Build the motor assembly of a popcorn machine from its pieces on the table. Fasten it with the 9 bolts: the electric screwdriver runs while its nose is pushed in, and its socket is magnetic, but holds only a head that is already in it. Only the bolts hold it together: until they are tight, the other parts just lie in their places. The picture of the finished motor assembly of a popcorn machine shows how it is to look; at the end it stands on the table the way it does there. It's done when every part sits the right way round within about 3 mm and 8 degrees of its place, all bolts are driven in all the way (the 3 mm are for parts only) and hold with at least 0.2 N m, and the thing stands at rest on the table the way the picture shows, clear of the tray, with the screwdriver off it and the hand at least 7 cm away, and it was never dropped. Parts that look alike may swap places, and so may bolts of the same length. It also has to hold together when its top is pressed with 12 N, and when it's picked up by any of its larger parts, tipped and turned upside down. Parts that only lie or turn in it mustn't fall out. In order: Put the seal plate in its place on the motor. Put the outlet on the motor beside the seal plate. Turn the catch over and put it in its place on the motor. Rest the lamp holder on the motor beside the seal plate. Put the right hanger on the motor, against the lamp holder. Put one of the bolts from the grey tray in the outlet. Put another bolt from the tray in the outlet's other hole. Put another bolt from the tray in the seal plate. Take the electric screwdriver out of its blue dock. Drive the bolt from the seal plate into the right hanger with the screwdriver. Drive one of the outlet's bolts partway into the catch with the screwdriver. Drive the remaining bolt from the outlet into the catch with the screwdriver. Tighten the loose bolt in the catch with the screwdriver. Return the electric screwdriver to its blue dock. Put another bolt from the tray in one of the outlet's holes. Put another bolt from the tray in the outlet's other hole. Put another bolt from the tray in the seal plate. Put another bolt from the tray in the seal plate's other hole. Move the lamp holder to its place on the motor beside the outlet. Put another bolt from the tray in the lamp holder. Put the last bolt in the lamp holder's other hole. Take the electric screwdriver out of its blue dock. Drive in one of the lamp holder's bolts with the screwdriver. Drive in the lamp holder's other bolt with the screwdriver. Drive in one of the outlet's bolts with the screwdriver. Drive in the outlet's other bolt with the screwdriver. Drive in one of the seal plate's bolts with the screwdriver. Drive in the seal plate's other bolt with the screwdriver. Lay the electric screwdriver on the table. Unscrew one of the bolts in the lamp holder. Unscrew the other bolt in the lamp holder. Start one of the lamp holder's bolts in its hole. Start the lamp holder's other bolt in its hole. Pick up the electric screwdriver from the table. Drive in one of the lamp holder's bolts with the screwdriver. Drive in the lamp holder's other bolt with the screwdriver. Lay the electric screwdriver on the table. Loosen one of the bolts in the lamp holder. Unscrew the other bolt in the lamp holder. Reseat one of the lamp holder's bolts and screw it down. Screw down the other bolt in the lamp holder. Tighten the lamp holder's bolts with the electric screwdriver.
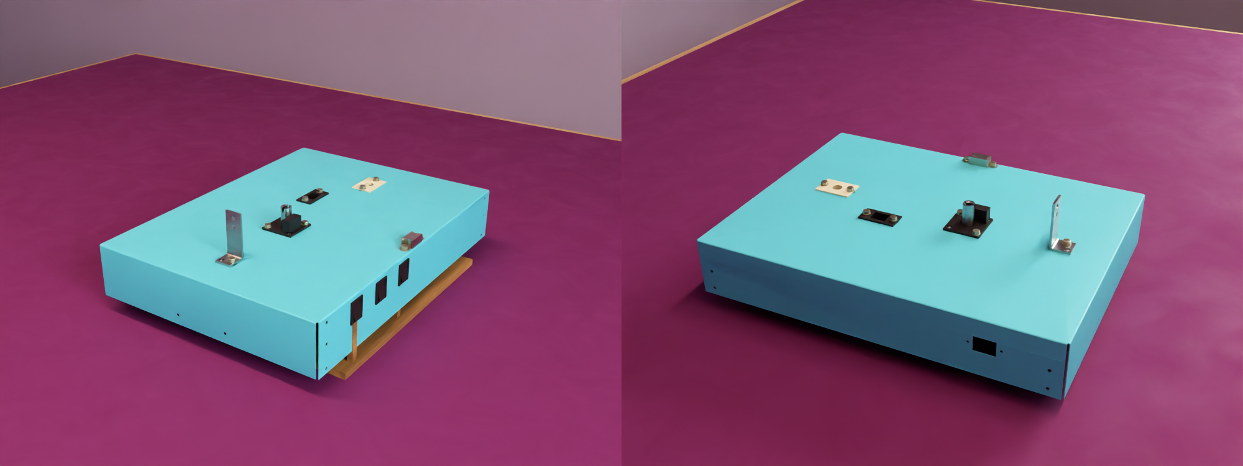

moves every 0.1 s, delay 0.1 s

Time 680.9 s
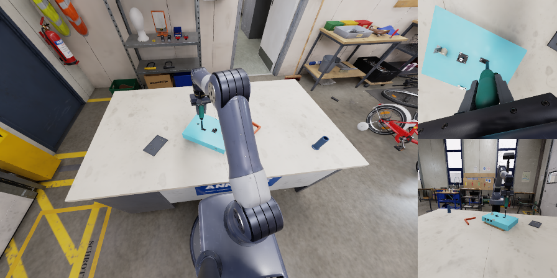C554 R484649404499600498404499472031e509558331 E494554

R501499499
hold
hold
hold
hold
